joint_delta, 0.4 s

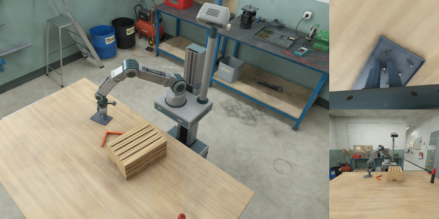R joints 25 53 -23 96 32 37 -22, 466 -359 15, 0 0 -100, 69 73 0, 13. Torso joints 507. Base. Camera 1187 840 1351, -56 -47 -68, -66 75 2

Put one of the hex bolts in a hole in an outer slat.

R498493497501497505502487
